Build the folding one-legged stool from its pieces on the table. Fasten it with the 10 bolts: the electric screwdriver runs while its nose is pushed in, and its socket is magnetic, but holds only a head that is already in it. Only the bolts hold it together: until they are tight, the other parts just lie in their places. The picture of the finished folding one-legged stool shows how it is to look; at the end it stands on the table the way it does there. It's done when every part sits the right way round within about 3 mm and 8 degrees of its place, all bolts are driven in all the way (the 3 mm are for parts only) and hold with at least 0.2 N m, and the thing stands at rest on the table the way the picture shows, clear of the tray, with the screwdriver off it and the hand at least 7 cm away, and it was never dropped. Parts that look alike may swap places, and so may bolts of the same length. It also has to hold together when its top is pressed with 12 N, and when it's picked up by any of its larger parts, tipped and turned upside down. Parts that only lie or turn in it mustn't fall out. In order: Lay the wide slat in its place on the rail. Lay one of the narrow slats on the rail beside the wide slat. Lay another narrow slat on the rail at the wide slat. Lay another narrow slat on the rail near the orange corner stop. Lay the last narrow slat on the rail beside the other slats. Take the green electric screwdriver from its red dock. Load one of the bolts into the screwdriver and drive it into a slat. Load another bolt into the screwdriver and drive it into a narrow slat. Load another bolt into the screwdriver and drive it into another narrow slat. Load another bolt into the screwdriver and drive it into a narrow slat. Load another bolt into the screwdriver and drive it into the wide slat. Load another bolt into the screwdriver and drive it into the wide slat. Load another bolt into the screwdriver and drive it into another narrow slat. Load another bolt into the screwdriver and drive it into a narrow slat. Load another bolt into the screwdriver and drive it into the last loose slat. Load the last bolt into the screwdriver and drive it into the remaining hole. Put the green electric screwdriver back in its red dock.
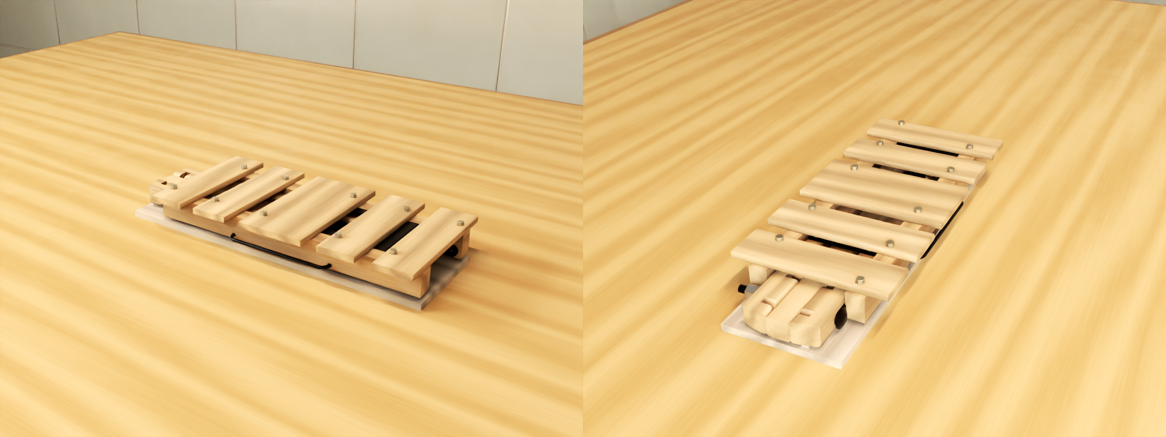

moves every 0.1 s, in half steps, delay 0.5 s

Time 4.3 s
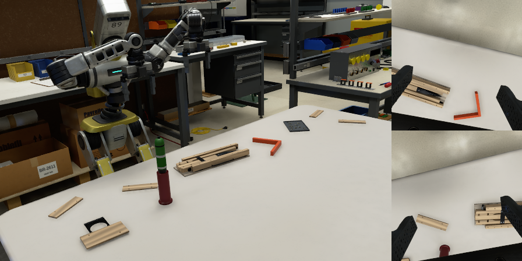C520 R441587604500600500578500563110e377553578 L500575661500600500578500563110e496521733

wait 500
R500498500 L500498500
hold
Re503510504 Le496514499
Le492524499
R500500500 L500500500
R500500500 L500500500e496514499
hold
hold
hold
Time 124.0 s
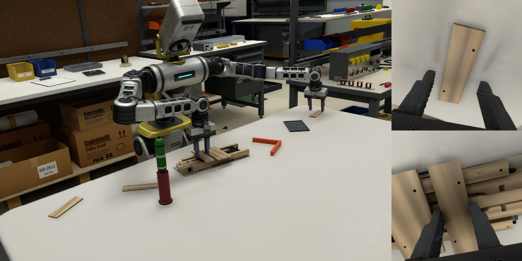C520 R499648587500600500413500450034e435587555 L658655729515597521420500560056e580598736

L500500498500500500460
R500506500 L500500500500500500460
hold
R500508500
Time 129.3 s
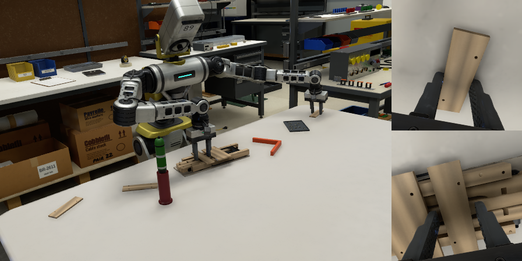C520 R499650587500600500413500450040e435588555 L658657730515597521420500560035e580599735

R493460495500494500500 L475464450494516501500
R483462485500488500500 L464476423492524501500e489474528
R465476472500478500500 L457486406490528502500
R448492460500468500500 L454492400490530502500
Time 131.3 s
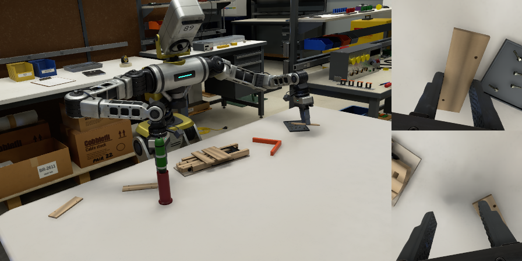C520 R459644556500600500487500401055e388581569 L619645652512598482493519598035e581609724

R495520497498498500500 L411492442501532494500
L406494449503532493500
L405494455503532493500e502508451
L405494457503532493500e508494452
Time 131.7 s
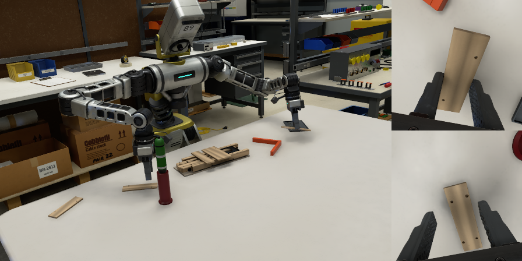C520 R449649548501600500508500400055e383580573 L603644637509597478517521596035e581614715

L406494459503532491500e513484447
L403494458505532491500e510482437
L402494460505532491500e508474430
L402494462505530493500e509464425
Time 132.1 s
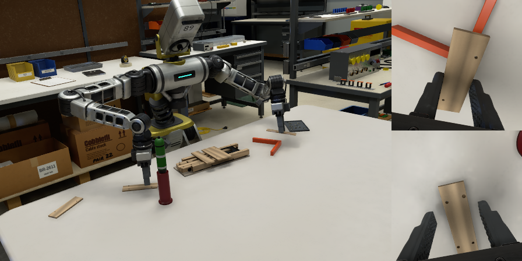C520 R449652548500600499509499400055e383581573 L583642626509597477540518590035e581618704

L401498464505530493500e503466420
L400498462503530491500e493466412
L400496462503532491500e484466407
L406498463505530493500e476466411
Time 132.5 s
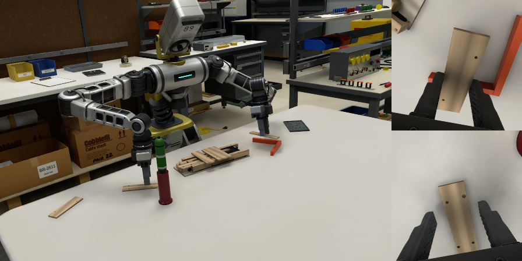C520 R449651548500600499509499400055e382581573 L560641616511597478564510576035e583614691

L419504467505526493500
L439514474503520495500
L467526485500512498500
L489528494
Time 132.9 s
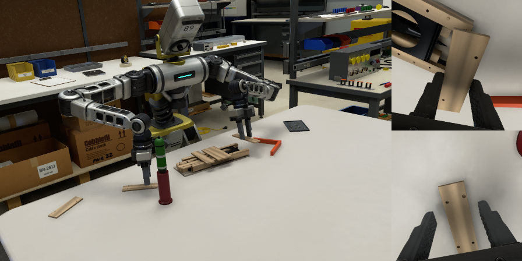C520 R449652548500600499509499400055e382581573 L539640608512597478580504560035e582606672

L498520498
L500508498500500500500
L500502500
hold
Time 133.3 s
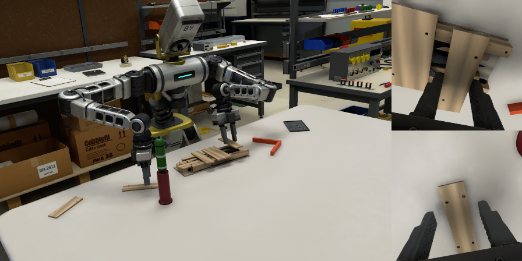C520 R449652548500600499509499400055e383581573 L528644603513597478587500550035e576605660

hold
hold
hold
hold
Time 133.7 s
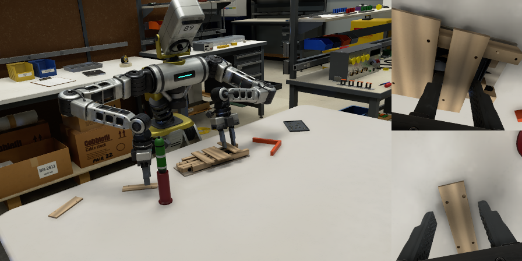C520 R449651548500600499509499400055e383581573 L528646603513597478587500550035e575606661

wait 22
R502506500 L500502500
R502518500500500502500 L500506500
R502526502 L502510500500502498500
R502526502500500502500 L502510500
R500520500 L500506500
R500514498 L500506500
R500508500
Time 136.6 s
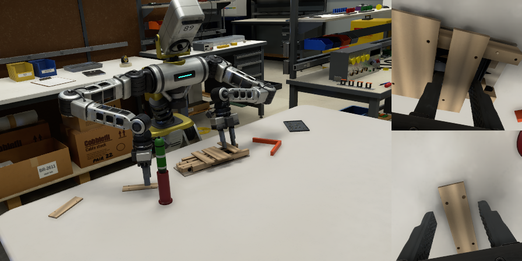C520 R449654548500600500509500400055e383581573 L528647603513597478587500550035e575607661

R500504500 L500504500
R500502500500500500460 L500504500
R500502500500500500460 L500506500
R500502500500500500465 L502504500
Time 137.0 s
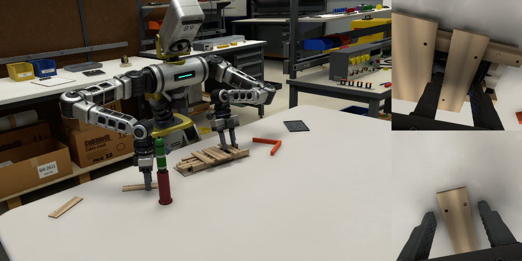C520 R449658548499600500508500400055e384582572 L528648603513597478587499549035e575607661

L502504500
L502506500
hold
hold
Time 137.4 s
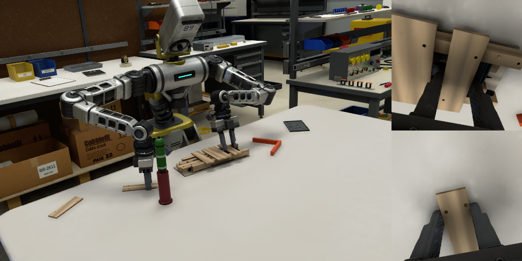C520 R449658548499600500509500400035e385582572 L528649603513597478587499549035e575608662

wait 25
L502506500500500500514
L502506500500500500506
hold
hold
R502498500 L498498500
R502480502 L498488498
R509460505502500498500 L500474498
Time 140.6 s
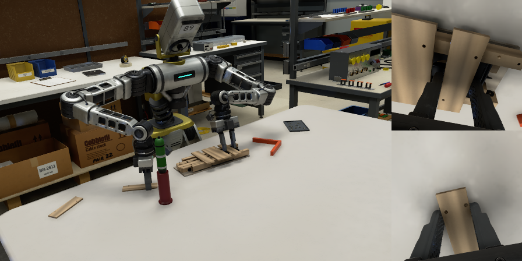C520 R449658548499600500509500400035e384582572 L528649603513597478587499549048e575608662

R527446514510500490500 L500460498498502502500e507476493
R547444524519502482500 L500452498497504505500
R562448530522504476500 L506452497490510512500
R566454531524504474500 L510458498483516517500
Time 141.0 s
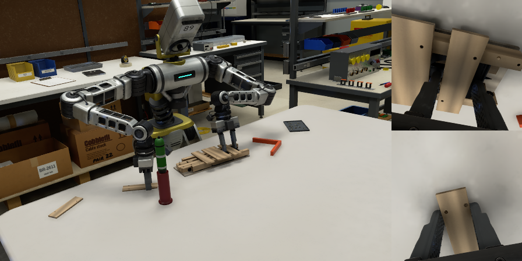C520 R449656548499600500509500400035e384582572 L528649603513597478587499549041e575608661

R569458533526502473500e516492487 L514464500479518522500
R569460533526502475500 L514466500479520522509
R567460533526504475500 L514468498479520522500
R567458533526504473500 L512470498479520522500
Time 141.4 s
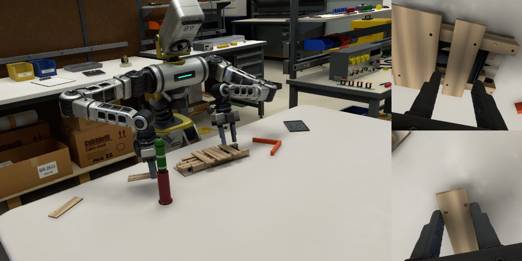C520 R458645553511599511508510401035e385581571 L528639603508596474589505546041e578603662

R569454533526504473500 L512468498479520522500
R568454531526504473500 L512466498479520522500
R566454529526504473500 L512466500480520524500
R564454530526504473500e520500486 L512466500480518524500
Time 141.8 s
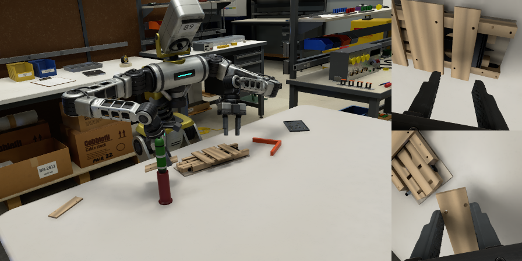C520 R474635560531590530509529405035e389580568 L532631602486590458592527528050e584603676

R564452532526504473500 L512466500479518522500
R566452531526504475500 L512466500479520522500
R564452532526502475500 L513464502477520522500
R564452530524502474500 L514466502477520522500
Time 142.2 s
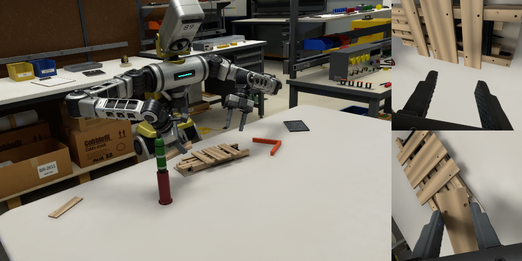C520 R489625567549575545514544411035e393581566 L534624602465579449588546509050e587604688

R564452530524504474500 L515466504479520522500
R564452530526504473500 L515464504479520522500
R562450530526504473500 L513462504479520522500
R562450528526504473500 L513462502479520522500
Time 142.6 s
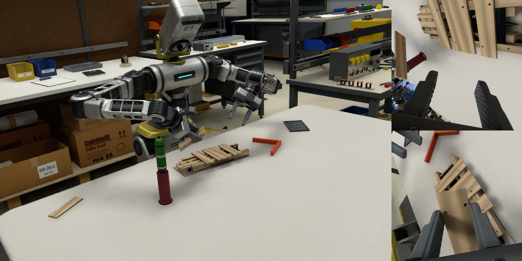C520 R501616573560558555520556419035e398582562 L537617602448565445581558492050e587606697

R560450528526504473500e537520490 L513462502479520522500
R560452528526504475500 L513464504479518522500
R562454530525504478500 L506464499479518522500
R560460532521504478500 L496468490481516520500
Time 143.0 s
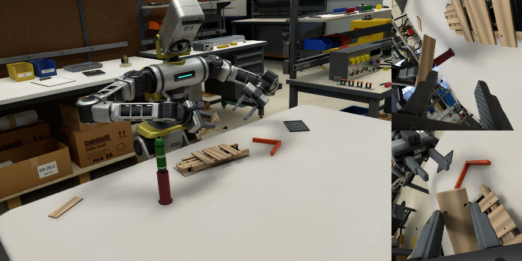C520 R515606579571534562530564430035e405586560 L540609603430546445568567471050e586609700

R552476530512502486500 L482478479488512512500
R539492526505502495500 L474492476
R521498517502500498500 L479498483
hold
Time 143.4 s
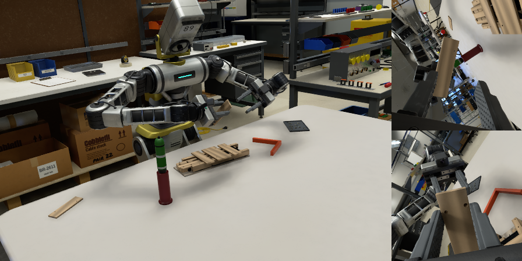C520 R529594586577506564542570443035e414592558 L542600603416523451549571450050e584614698

R500500500
hold
L500500500
hold
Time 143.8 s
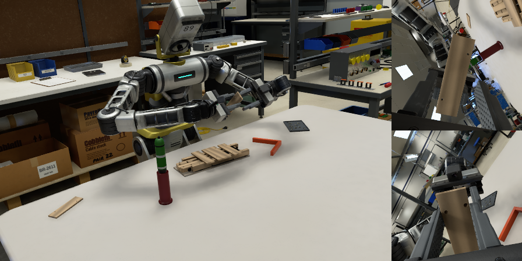C520 R536592591577500564545570445035e422596557 L538598599413518453544571445050e582616691

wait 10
L498500498
L491500493502498498500
L482500487501498496500
L477502486501498496500
L479502485501500496500
L486500488
L492498491
